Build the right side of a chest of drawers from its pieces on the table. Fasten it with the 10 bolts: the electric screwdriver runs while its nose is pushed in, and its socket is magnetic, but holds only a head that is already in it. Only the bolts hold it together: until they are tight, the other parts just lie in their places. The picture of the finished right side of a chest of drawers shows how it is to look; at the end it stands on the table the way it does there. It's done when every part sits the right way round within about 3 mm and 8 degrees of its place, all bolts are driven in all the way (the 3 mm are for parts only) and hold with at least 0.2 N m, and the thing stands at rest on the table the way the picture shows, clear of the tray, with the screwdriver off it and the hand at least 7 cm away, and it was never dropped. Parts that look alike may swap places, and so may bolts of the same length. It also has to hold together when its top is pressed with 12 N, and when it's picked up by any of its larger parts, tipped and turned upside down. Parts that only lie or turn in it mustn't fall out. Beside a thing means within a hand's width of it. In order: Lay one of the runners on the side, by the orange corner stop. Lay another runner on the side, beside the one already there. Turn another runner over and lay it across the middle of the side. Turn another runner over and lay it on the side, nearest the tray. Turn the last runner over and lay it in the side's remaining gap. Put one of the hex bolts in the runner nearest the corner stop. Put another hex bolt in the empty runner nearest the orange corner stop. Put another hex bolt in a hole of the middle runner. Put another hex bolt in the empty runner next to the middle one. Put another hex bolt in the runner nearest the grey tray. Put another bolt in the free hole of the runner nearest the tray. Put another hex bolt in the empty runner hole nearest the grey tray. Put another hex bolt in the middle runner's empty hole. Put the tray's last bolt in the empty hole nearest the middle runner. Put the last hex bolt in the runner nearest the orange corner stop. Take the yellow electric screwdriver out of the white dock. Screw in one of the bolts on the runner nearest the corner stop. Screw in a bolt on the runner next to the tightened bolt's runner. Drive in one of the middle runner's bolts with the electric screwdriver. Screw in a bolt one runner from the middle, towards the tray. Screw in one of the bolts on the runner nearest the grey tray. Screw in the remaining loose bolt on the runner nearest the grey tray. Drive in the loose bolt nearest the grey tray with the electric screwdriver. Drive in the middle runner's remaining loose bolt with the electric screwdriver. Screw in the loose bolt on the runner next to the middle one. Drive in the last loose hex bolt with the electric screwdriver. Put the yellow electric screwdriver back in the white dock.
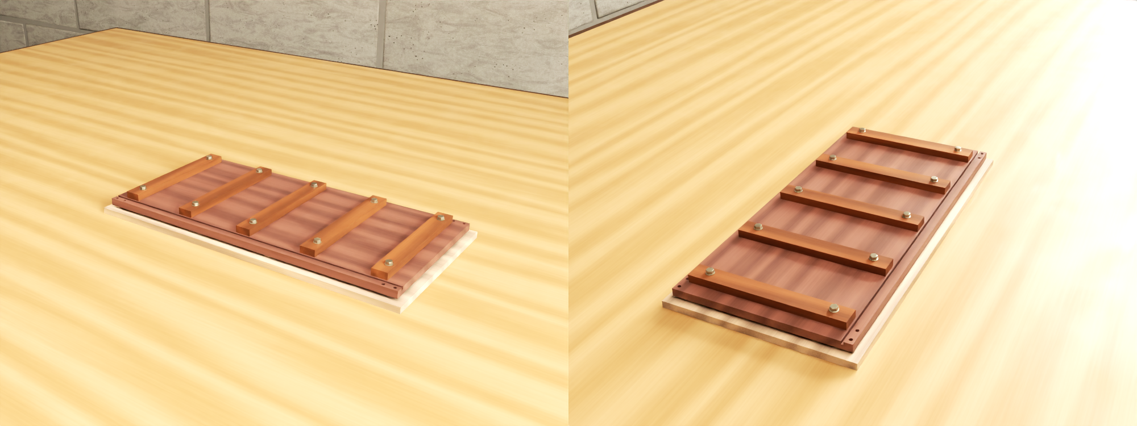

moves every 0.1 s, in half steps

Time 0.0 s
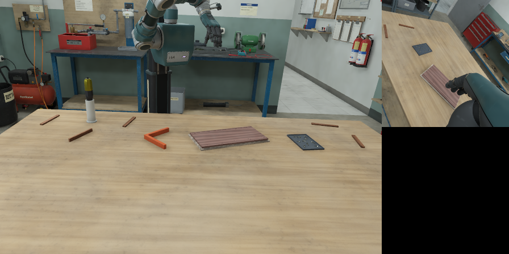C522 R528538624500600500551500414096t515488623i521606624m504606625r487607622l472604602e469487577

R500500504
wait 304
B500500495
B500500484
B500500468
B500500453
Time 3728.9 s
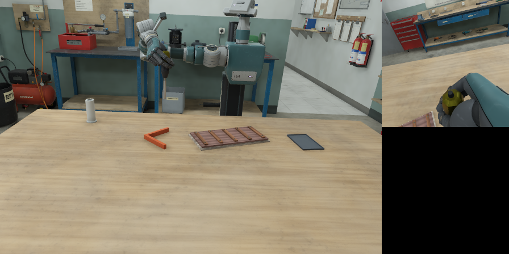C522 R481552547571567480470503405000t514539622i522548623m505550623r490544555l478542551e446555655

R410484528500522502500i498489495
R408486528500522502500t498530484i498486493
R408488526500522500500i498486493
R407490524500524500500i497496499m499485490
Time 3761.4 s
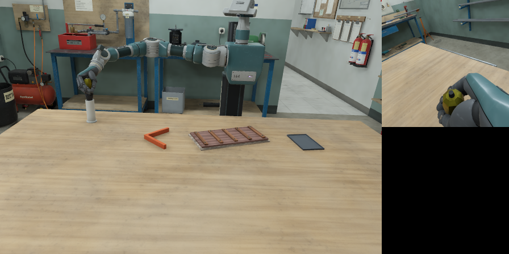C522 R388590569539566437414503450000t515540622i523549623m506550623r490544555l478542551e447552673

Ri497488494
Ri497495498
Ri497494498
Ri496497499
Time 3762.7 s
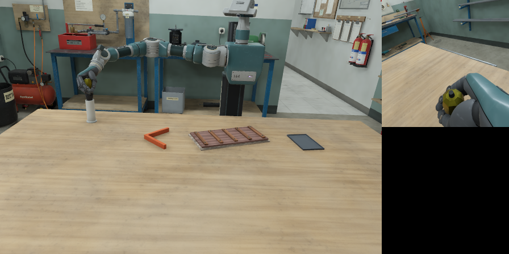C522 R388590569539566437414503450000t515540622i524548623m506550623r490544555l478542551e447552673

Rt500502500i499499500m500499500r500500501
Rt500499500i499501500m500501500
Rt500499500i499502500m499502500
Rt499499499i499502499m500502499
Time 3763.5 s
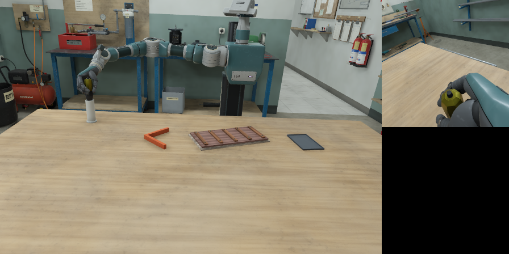C522 R388590569539566437414504450019t515529623i524562624m507564624r490542558l478541552e447552673

Rt500478501i500521501m499521500r500499503l501499506
Rt500481501i499520501m499516501r500498504l500499504
Rt500487500i499515500m499509501r500499504
Rt500494500m500506501r500499505
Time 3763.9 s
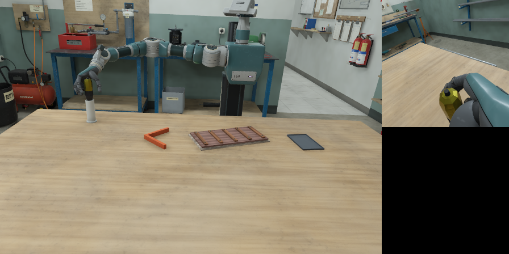C522 R388590569539567437414504450069t515504625i524587626m506588625r490540563l478539558e447552673

Rt501500500r500500505l501500501
R499500508t500501500i500501500r500501504
R488500525r500501504
R477498544r500501501
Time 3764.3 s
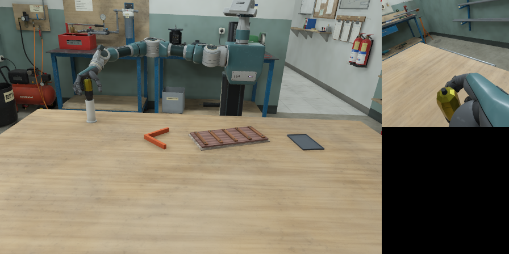C522 R387590571540567437414504450072t515503624i524590625m506591625r490540568l479539559e448552673

R470496558r500500499
R466496562r500500498
R464498563r500500498
R468498558
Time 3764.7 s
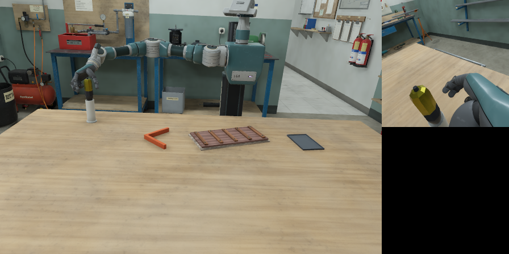C522 R381590581539566436414503450072t515503624i524590625m506591625r490540567l479539559e448553676

R473500550
R482500535e498520494
R491500517
hold
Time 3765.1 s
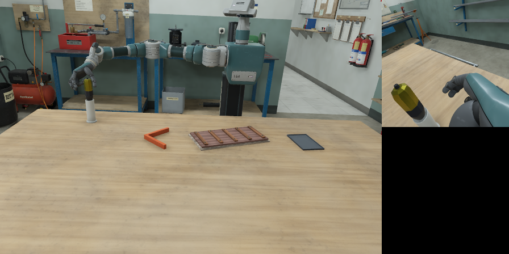C522 R375590590539566436413503450072t515503624i524590625m506591625r490540566l479539559e448555677

hold
hold
hold
hold
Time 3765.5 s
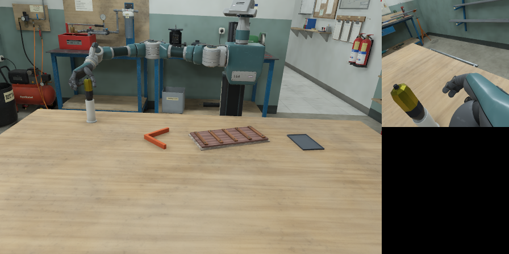C522 R375590590539566437414504450072t515503624i524590625m506591625r490540566l479539559e448555677

hold
hold
hold
hold
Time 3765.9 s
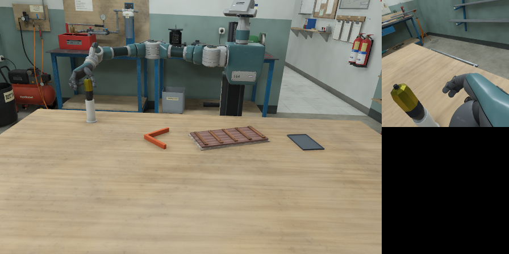C522 R375590590539566437414504450072t515503624i524590625m506591625r490540566l479539559e448555677

done
